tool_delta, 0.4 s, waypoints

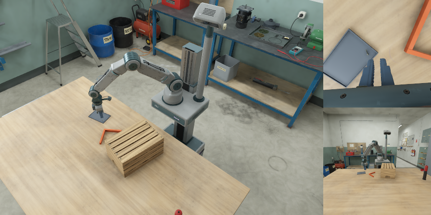R -422 1268 1261, 7 100 -3, 31 -5 -95, 11. Base. Camera 1351, 1 68 73, 100 -2 0

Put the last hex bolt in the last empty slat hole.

R495471561506495496500
